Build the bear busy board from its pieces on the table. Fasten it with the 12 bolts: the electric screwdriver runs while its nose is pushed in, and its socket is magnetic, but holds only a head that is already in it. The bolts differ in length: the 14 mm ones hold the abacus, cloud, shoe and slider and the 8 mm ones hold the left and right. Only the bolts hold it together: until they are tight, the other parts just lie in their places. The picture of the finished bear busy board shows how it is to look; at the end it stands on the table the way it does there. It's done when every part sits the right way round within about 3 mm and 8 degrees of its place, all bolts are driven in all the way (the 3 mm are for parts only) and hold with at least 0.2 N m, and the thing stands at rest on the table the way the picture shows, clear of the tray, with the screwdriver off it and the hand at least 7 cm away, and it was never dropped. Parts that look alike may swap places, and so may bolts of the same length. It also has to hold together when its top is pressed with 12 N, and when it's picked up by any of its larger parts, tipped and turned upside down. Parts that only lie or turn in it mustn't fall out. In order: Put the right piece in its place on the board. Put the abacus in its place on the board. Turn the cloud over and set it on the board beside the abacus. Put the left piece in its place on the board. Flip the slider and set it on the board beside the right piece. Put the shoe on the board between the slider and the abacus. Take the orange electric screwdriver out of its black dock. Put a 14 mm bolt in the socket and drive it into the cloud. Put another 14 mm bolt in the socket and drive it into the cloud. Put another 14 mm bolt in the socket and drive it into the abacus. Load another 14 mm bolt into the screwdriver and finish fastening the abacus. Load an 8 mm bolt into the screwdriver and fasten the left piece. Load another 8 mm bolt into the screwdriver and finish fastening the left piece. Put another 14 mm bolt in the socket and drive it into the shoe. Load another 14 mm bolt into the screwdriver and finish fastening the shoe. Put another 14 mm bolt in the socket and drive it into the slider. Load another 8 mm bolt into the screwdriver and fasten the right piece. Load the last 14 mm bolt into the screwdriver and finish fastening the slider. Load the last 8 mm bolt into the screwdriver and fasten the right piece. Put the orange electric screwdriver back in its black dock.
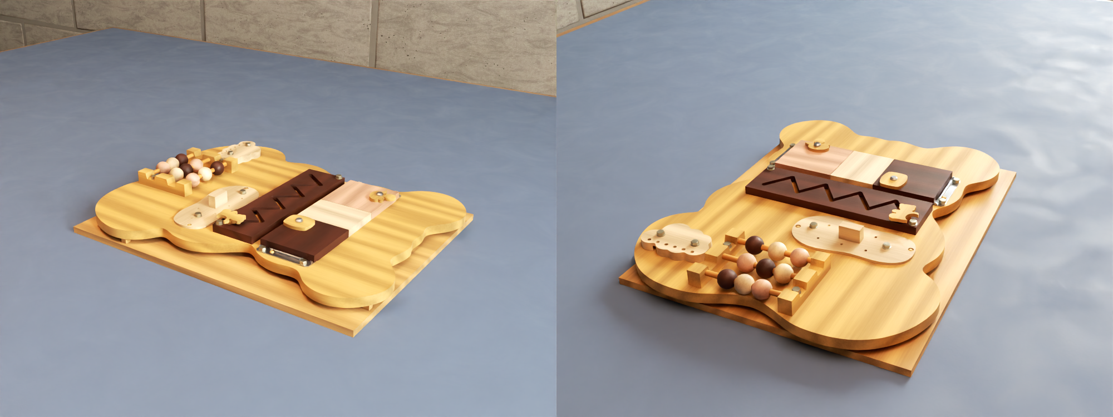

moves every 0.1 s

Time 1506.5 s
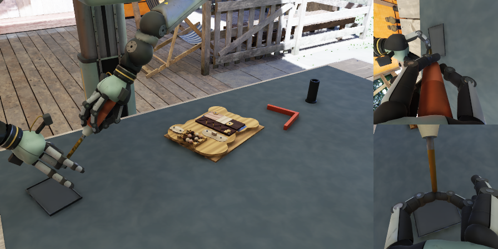C530 R417636441560571536551500414000t500491628i523577645m500505630r477586642e356545477 L437615453446577466566564540027t500515644i523500646m500470646r477499646e519534536

L497502501
R503498503 L497502501
hold
hold
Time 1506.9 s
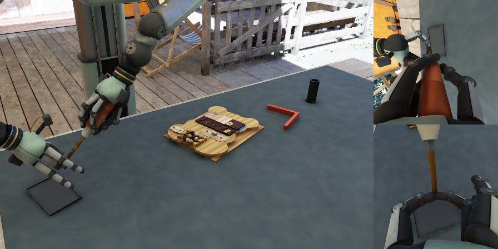C530 R417636441560571536551500414000t500491628i523577645m500505630r477586642e356546477 L437615453446577466566564540027t500515644i523500646m500470646r477499646e518535535

R503496503
hold
hold
hold
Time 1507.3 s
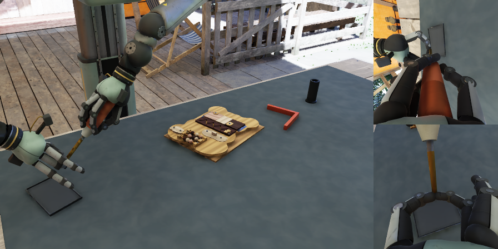C530 R417636441560571536551500414000t500491628i523577645m500505630r477586642e356546477 L437615453446577466566564540027t500515644i523500646m500470646r477499646e518535535

hold
L498500502
L499499502
L501497503
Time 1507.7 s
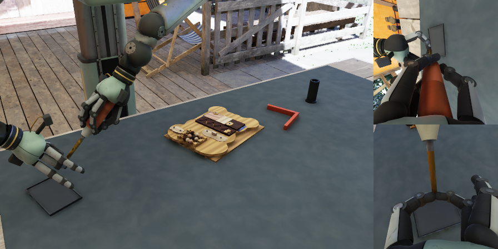C530 R417636441560571536551500414000t500491628i523577645m500505630r477586642e356546477 L437615453446577466566564540027t500515644i523500646m500470646r477499646e518535536

L502496503
R502497503 L502496503
L502497502
hold
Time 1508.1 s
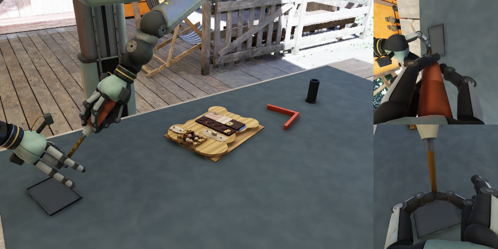C530 R418635441561571536552500414000t500491628i523577645m500505630r477586642e356546477 L438614453446577466566563540027t500515644i523500646m500470647r477499646e519534536

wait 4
Rt500503499m500495497
Rt500502499i500502500m500496498r500501499
Ri500504499m500497498r500502498
R499499502i500506498r500503498
R499500502t500501499i500506497r500501499
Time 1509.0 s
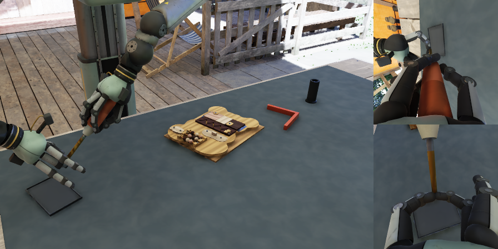C530 R418636441561571536552500414000t500491629i523581644m500505630r477587641e356546477 L438614453446577466566563540027t500515644i523500646m500470647r477499646e519534536

R498501502t500501500i500507496m500498499
R496502501i500507496r500502499
R495503501i500506496r500504497
R496503501i500505497
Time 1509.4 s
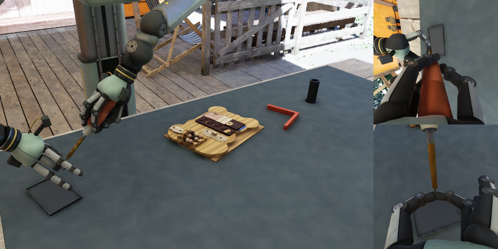C530 R416637440561571536552500414000t500492629i523589639m500504630r477590639e357546477 L438614453446577466566563540027t500515644i523500646m500470647r477499646e519534536

R498501501r500503498
R500498503t500501499
Ri500501499
R501498503
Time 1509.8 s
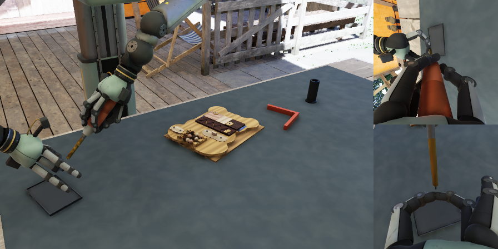C530 R416638440561571536552500414000t500492628i523592638m500504630r477593637e358546477 L438614453446577466566563540027t500515644i523500646m500470647r477499646e519534536

Rt500501500r500500499
Rr500501499
Rr500500499
hold
hold
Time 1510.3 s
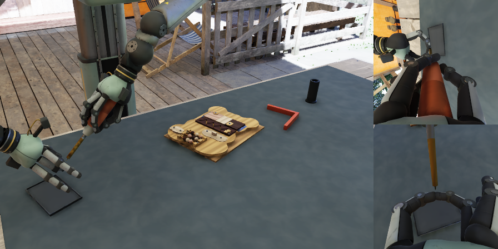C530 R416638440560571536552500414000t500492628i523592637m500504630r477592637e358546476 L438614453446577466566563540027t500515644i523500646m500470647r477499646e519534536

hold
hold
hold
hold
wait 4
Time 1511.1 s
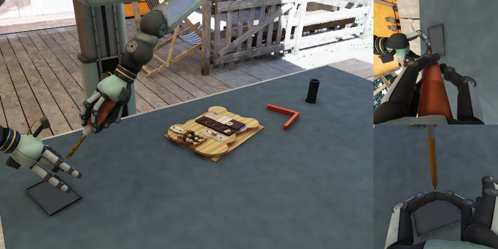C530 R416638440560571536552500414000t500492628i523592637m500504630r477592636e358546476 L438614453446577466566563540027t500515644i523500646m500470647r477499646e519534536

hold
hold
hold
hold
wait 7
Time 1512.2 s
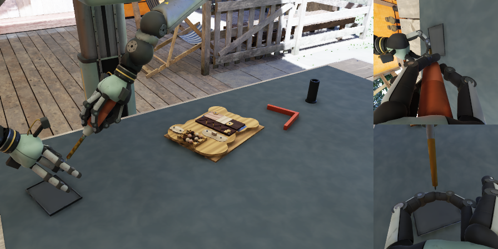C530 R416638440560571536552500414000t500492628i523592637m500504630r477592636e358546476 L438614453446577466566563540027t500515644i523500646m500470647r477499646e519534536

hold
hold
hold
hold
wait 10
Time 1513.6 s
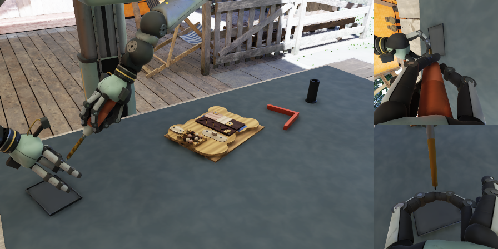C530 R416638440560571536552500414000t500492628i523592637m500504630r477592636e358546476 L438614453446577466566563540027t500515644i523500646m500470647r477499646e519534536

hold
hold
hold
hold
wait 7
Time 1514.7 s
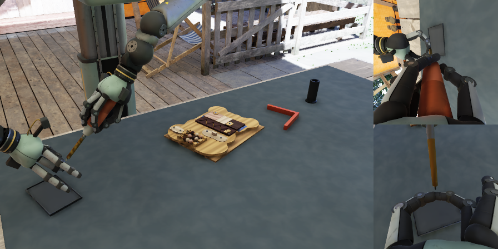C530 R416638440560571536552500414000t500492628i523592637m500504630r477592636e358546476 L438614453446577466566563540027t500515644i523500646m500470647r477499646e519534536

hold
hold
hold
hold
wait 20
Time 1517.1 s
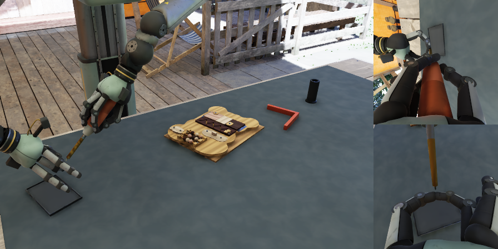C530 R416638440560571536552500414000t500492628i523592637m500504630r477592636e358546476 L438614453446577466566563540027t500515644i523500646m500470647r477499646e519534536

hold
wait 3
L501497502
Rt500499500i500502499m500501500r500502499 L506492506
Rt500497500i500506495m500504500r500504497 L514486511
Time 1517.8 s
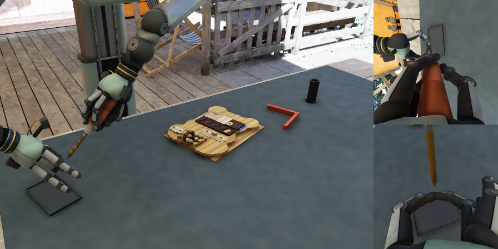C530 R416638440561571536552500414000t500492629i523594636m500505630r477593636e358546476 L439613454447577466566563540027t500515644i523500646m500470647r477499646e521534536

Rt500495501i500509493m500507501r500506496 L526487517501500498500
Rt500499501i500508493m500502501r500506495 L538492522502500497500
R498497502497500504500t500497500i500505496m500504501r500505496 L544497526502500496500
R494495499494500509500t500494500i500503498m500506500r500504497 L545499527503500496500e530489519
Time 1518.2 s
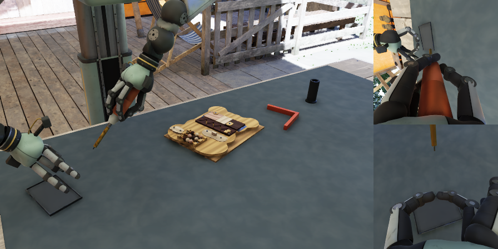C530 R415637440557574534552500414003t500489629i523602629m500510631r477600631e356546477 L456610463450581468569559542027t500515644i523500646m500470647r477499646e534530543

R490493497491500515500t500491500m500509500r500504498 L544498527503500496500
R489492496488500520500t500488501m500511500r500502499 L543497527503501496500
R488491494486500522500t500488501m500512500 L544496526503501495500
R488491492485500523500t500487501m500512500 L545496526503500495500e522485520
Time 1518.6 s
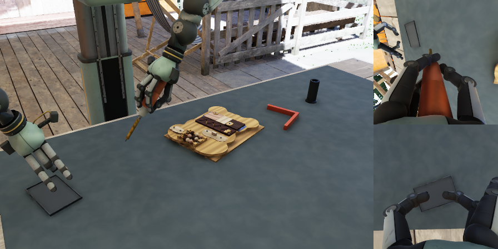C530 R409635437532593519552500414027t500477630i523603629m500522631r477603629e347541479 L475610474456585471573552544027t500515644i523500646m500470647r477499646e547526553

R487492493486500522500t500487500m500512501 L543497526503500495500
R487492494487500521500t500487504m500512505 L541498526503500496500
R490494495489500517500t500488507m500511508 L541498527503500496500
R494495496491500513500t500492507e511495493 L544496529503500495500e518487524
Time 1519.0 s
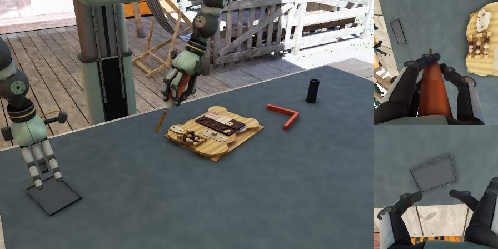C530 R404633433505600502551499414055t500463634i523603629m500536637r477602629e348537477 L494609485462589475576546546027t500515644i523500646m500470647r477499646e556521564

R497498500495500508500 L545496529503500495500
R500498501 L545497528503500495500
L545498527503500495500
L544497525503500496500e511489522
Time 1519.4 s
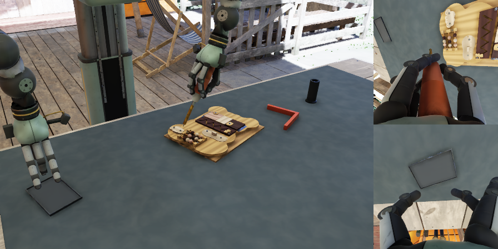C530 R403632433500600499551499414060t500460638i523603629m500538639r477602629e349536476 L514609497469592479579538548027t500515644i523500646m500470647r477499646e564516576

Re504500498 L545497526503500496500
L545497527503501495500
L544498528503501495500
L541500528503500495500
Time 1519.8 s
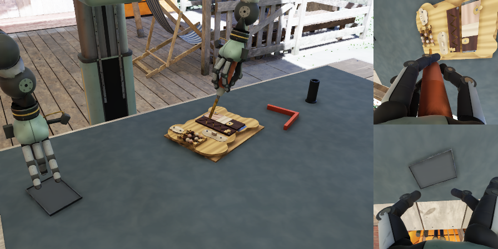C530 R403632433500600500551499414060t500461637i523603629m500538639r477602629e349536476 L534609508475595483582531549027t500515644i523500646m500470647r477499646e568511587

L542499527502500495500
L543500527503500495500
L543500528503500495500e503494517
Re503501499 L541500527502500496500
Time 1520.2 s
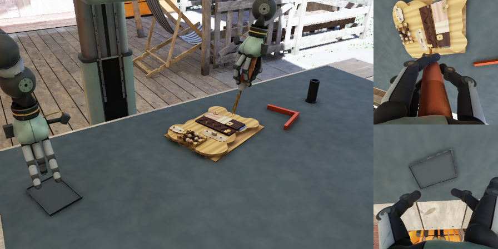C530 R403632432500600499551499414060t500461637i523603629m500538639r477602629e349535476 L553609519482597486584523550027t500515644i523500646m500470647r477499646e570509597

L534506523502500496500e502499511
Re502504499 L526513518502500497500
L517516509501500498500e500503496
L510524507
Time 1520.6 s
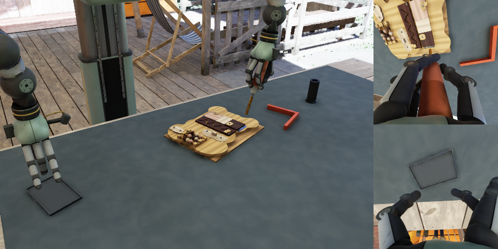C530 R403632433500600499551499414060t500461637i523603629m500538639r477602629e349536476 L564616526485598489584519550027t500515644i523500646m500470647r477499646e571511601

L504522502500500499500
L500522502
L499513501
hold
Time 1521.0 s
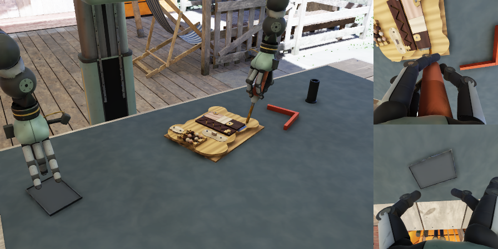C530 R404632433500600499551499414060t500461637i523603629m500538639r477602629e349535476 L565624526485598489584518550027t500515644i523500646m500470647r477499646e570515598

hold
hold
hold
hold
hold
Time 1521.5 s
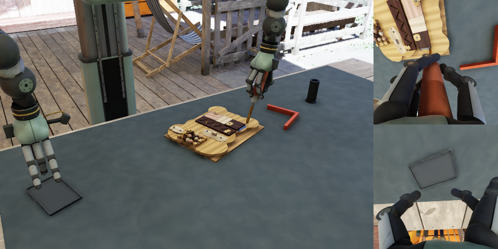C530 R403632433500600499551499414060t500461637i523603629m500538639r477602629e349535476 L565624526485598489584518550027t500515644i523500646m500470647r477499646e571515599

hold
hold
hold
hold
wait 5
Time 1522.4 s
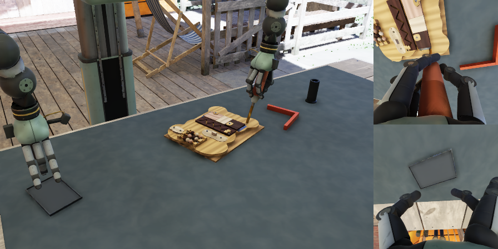C530 R403632433500600499551499414060t500461637i523603629m500538639r477602629e349535476 L565624526485598489584518550027t500515644i523500646m500470647r477499646e571515599

hold
hold
hold
hold
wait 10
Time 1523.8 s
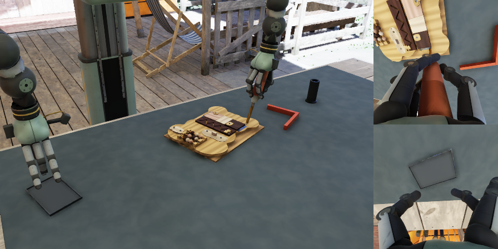C530 R403632433500600499551499414060t500461637i523603629m500538639r477602629e349535476 L565624526485598489584518550027t500515644i523500646m500470647r477499646e571515599

hold
hold
hold
hold
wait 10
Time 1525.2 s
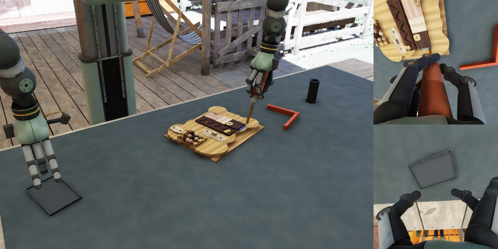C530 R403632433500600499551499414060t500461637i523603629m500538639r477602629e349535476 L565624526485598489584518550027t500515644i523500646m500470647r477499646e571515599

hold
hold
hold
hold
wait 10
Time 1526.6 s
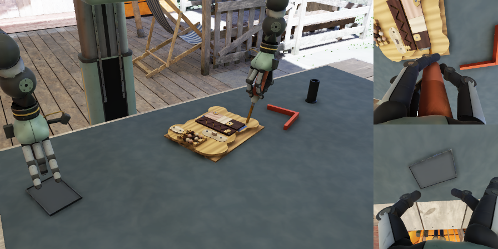C530 R403632433500600499551499414060t500461637i523603629m500538639r477602629e349535476 L565624526485598489584518550027t500515644i523500646m500470647r477499646e571515599

hold
hold
hold
hold
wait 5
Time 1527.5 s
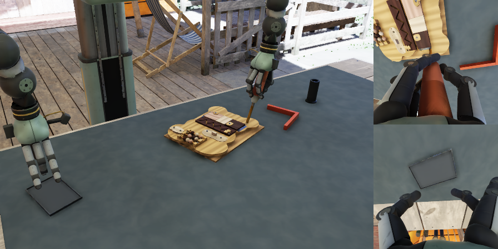C530 R403632433500600499551499414060t500461637i523603629m500538639r477602629e349535476 L565624526485598489584518550027t500515644i523500646m500470647r477499646e571515599

hold
hold
hold
hold
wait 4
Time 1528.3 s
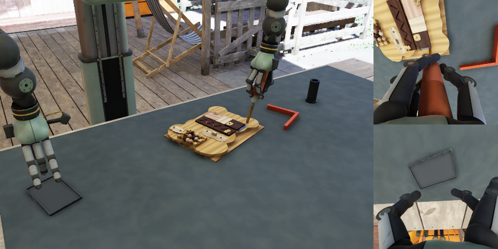C530 R403632433500600499551499414060t500461637i523603629m500538639r477602629e349535476 L565624526485598489584518550027t500515644i523500646m500470647r477499646e571515599

hold
hold
hold
hold
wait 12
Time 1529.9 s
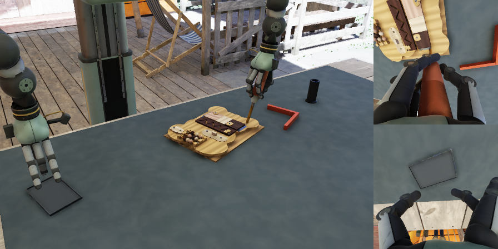C530 R403632433500600499551499414060t500461637i523603629m500538639r477602629e349535476 L565624526485598489584518550027t500515644i523500646m500470647r477499646e571515599

hold
hold
hold
hold
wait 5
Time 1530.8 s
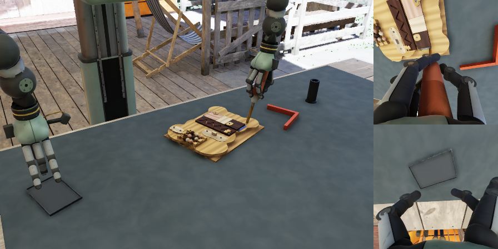C530 R403632433500600499551499414060t500461637i523603629m500538639r477602629e349535476 L565624526485598489584518550027t500515644i523500646m500470647r477499646e571515599

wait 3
L499499501
L497500500
L495501499
L496501500
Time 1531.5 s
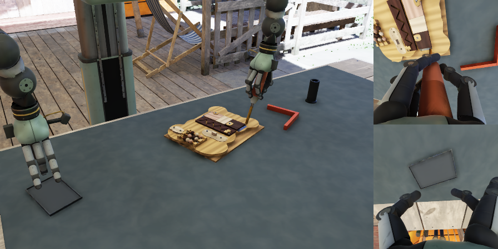C530 R404632433500600499551499414060t500461637i523603629m500538639r477602629e349535476 L564625525485598489584518550027t500515644i523500646m500470647r477499646e570515598

L498501501
hold
L500499501
L500499502
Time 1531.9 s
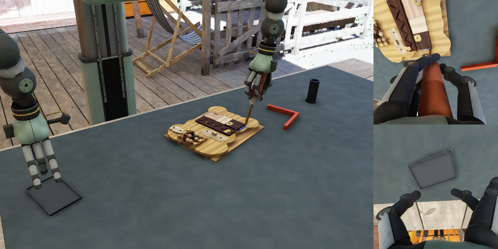C530 R403632433500600499551499414060t500461637i523603629m500538639r477602629e349535476 L564626525485598489584518550027t500515644i523500646m500470647r477499646e570516598

L500499502
L500498501500500499500
L499498500501500497500
L496497499502500496500
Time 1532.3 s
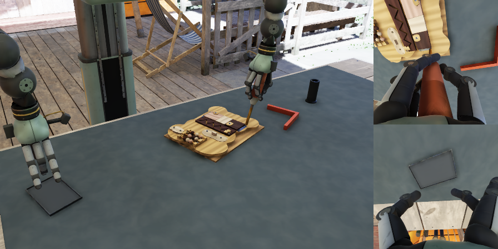C530 R404632433500600499551499414060t500461637i523603629m500538639r477602629e349535476 L564626525487599489585516550027t500515644i523500646m500470646r477499646e570515597

L494496497503500494500
L492496496505500493500
L491496495505500492500
L490497495505500492500
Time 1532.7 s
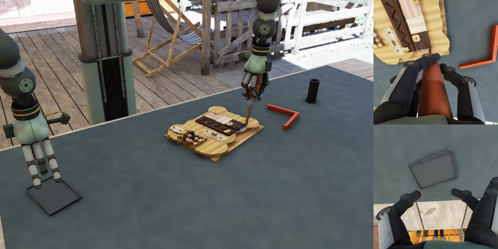C530 R403632433500600499551499414060t500461637i523603629m500538639r477602629e349535476 L561625524497600495586505551027t500515644i523500646m500470647r477499646e569515591

L489497495505500492500
L489498496505500492500
L491498497504500493500
L495498499502500496500
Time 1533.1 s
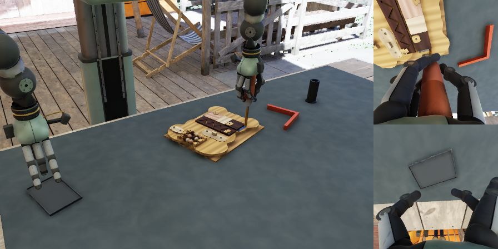C530 R403632433500600500551499414060t500461637i523603629m500538639r477602629e349535476 L557625522508600502586492551027t500515644i523500646m500470647r477499646e566514582

Lt500485494i500510494m500528490r500497501
hold
hold
Lt500484493i500501499m500529489r500499500
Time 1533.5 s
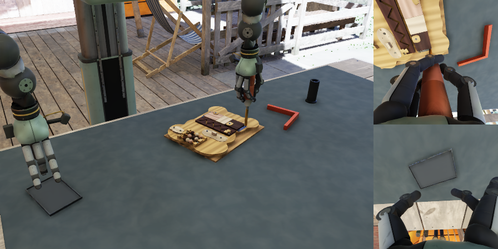C530 R403632433500600499551499414060t500461637i523603629m500538639r477602629e349535476 L557625522510600503585490551027t500515644i523507641m500470647r477499646e566514581

Li500498502m500529490
Li500497502r500499500
hold
Li500499500
hold
hold
Li500499501
hold
Li500498501
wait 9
Li500499501
hold
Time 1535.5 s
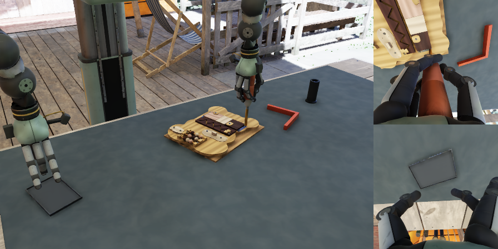C530 R403632433500600499551499414060t500461637i523603629m500538639r477602629e349535476 L557625521510600503585490551027t500515644i523504643m500470647r477499646e566514581

hold
hold
Lt500483492
hold
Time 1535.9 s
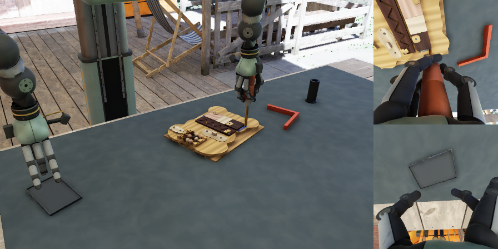C530 R403632433500600499551499414060t500461637i523603629m500538639r477602629e349535476 L557625521510600503585490551027t500515644i523503644m500470647r477499646e566514581

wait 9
Lm500528490
L500500501
L500502501
L499502501i500499500
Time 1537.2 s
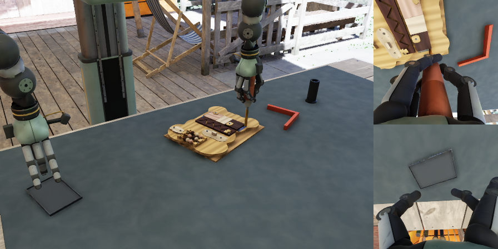C530 R403632433500600499551499414060t500461637i523603629m500538639r477602629e349535476 L557625521509600503585490551027t500515644i523503644m500470646r477499646e566515581

L499503502
hold
R500499501 L500503502i500499501
L500503502
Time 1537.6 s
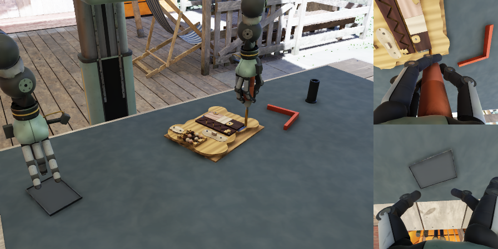C530 R403632433500600499551499414060t500461637i523603629m500538639r477602629e350535476 L557626521510600503585490551027t500515644i523503644m500470646r477499646e566515580

L500503502
hold
L499503502
hold
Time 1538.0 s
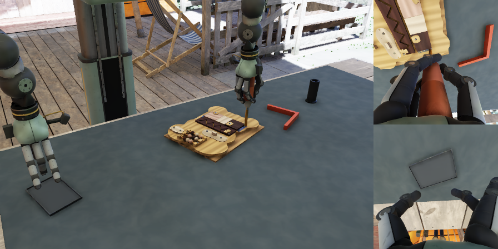C530 R403632433500600499551499414060t500461637i523603629m500538639r477602629e350535476 L557626521510600503585490551027t500515644i523502645m500470646r477499646e566515580

L500503502
hold
hold
hold
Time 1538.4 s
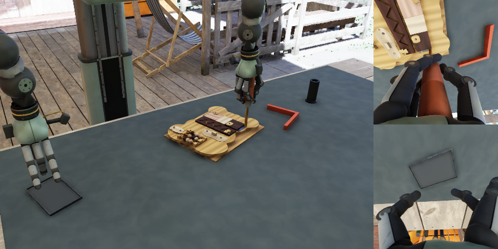C530 R403632433500600499551499414060t500461637i523603629m500538639r477602629e350535476 L557626521510600503585490551027t500515644i523502645m500470646r477499646e566515580

hold
hold
L499503502e500528509
hold
